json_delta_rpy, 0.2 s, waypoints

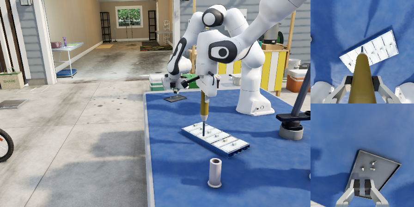R 466 -698 804, 0 0 -100, -77 64 0, 9. L 440 36 988, 1 0 -100, 2 -100 0, 35. Camera 710 1047 1322, -5 -94 -33, -100 6 -3

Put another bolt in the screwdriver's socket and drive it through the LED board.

{"right": {"position": {"x": 0.1, "y": 0.0, "z": 0.1}}, "left": {"position": {"x": -2.0, "y": -0.8, "z": -5.5}, "rotation": {"roll": 0.0, "pitch": 0.0, "yaw": -0.1}, "grip": 0.31}}
